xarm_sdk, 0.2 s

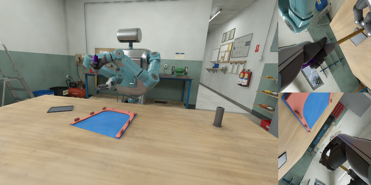R 515 -45 154, 69 -69 -19, 71 71 0, 0, tips 18 40 106, 19 52 108, 6 45 63. L 561 -58 303, 88 -29 -36, 33 94 4, 0, tips 65 -96 79, 21 -32 77, 5 -28 63. Base. Camera 1191 588 353, -89 -39 -24, -41 91 4
right.set_servo_cartesian([515.4, -45.1, 154.5, -178.7, 78.8, 136.4])
right.set_gripper_position(0)
right.move_thumb(17.8, 39.7, 106.3)
right.move_index(19.0, 52.2, 107.9)
right.move_middle(6.4, 44.6, 63.2)
left.set_servo_cartesian([560.9, -58.4, 302.6, 173.6, 68.6, 154.7])
left.set_gripper_position(0)
left.move_thumb(65.0, -95.6, 79.1)
left.move_index(20.8, -31.6, 76.9)
left.move_middle(5.3, -27.8, 63.5)
base.move(0.0, 0.0, 0.0)

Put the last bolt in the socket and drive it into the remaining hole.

right.set_servo_cartesian([515.2, -45.2, 154.9, -178.8, 78.8, 136.3])
right.move_thumb(18.0, 44.9, 103.6)
right.move_index(20.5, 46.2, 103.5)
right.move_middle(6.4, 44.8, 63.8)
left.set_servo_cartesian([560.5, -62.1, 302.5, 173.9, 68.4, 150.5])
left.move_thumb(64.1, -95.4, 80.0)
left.move_index(21.8, -31.9, 69.4)
left.move_middle(4.7, -32.7, 57.7)
base.move(-0.1, 0.2, 0.0)
